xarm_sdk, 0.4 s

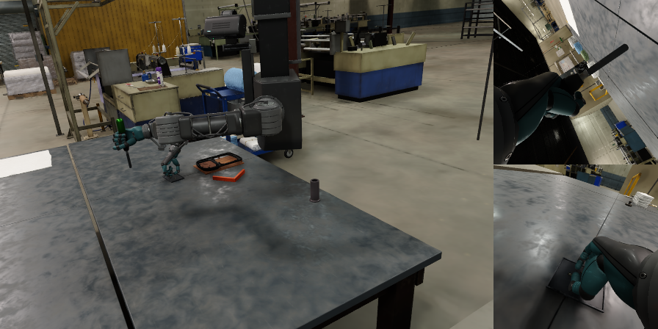R 569 -351 15, -23 26 -94, 75 66 0, 1, tips 18 35 106, 18 60 108, 7 43 74, -10 40 66. L 683 58 337, 58 81 -9, -81 58 3, 0, tips 35 -64 103, 20 -38 68, 6 -37 67, -9 -34 61. Base. Camera 30 1483 772, 7 -93 -36, -100 -4 -8
right.set_servo_cartesian([568.9, -350.6, 14.8, -179.8, -20.1, 131.2])
right.set_gripper_position(13)
right.move_thumb(17.5, 35.0, 106.2)
right.move_index(18.1, 59.7, 108.3)
right.move_middle(6.5, 43.1, 74.1)
right.move_ring(-9.8, 40.1, 66.0)
left.set_servo_cartesian([682.9, 58.4, 337.0, 165.0, 84.4, -140.5])
left.set_gripper_position(0)
left.move_thumb(35.2, -63.9, 102.9)
left.move_index(19.7, -37.7, 67.6)
left.move_middle(5.6, -36.7, 67.2)
left.move_ring(-9.1, -33.9, 61.4)
base.move(0.0, 0.0, 0.0)

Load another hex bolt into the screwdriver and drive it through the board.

right.set_servo_cartesian([566.5, -345.2, 6.2, -180.2, -19.8, 131.9])
right.set_gripper_position(12)
right.move_index(18.1, 59.6, 108.2)
right.move_middle(6.5, 43.2, 74.3)
right.move_ring(-9.8, 40.0, 65.7)
left.set_servo_cartesian([683.2, 58.3, 337.6, 166.0, 84.2, -139.5])
left.move_thumb(34.3, -64.5, 102.8)
left.move_index(20.2, -46.6, 56.6)
left.move_middle(6.2, -45.9, 58.5)
left.move_ring(-10.4, -41.7, 54.4)
